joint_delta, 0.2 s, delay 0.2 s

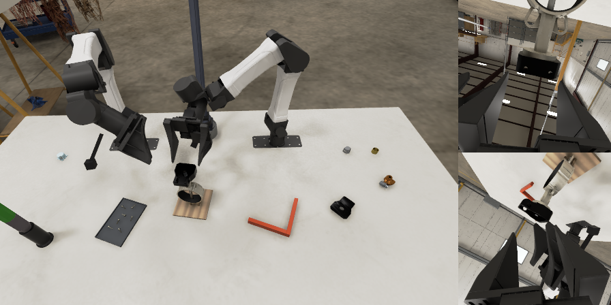R joints 19 -16 106 55 46 -94, 339 -111 232, 16 79 -59, -74 -31 -60, 59. L joints 72 -6 127 -11 151 19, 315 -14 193, 97 -16 -17, 16 99 -1, 75. Camera 752 130 717, -66 -3 -75, 0 100 -3

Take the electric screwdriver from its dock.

L503496493523507510500
